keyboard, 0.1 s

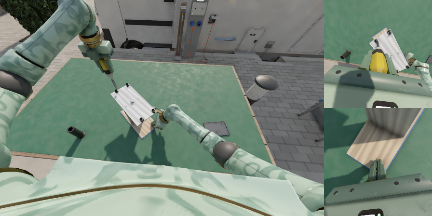R -59 655 301, -57 82 5, 9 0 100, 2. L -258 327 430, 0 100 1, 100 0 -8, 33. Base. Head 5 57. Camera 677, 0 84 55, 100 0 0

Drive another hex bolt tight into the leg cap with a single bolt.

R> d1 r1 x2 L> d13 r3 s9 l1 x33
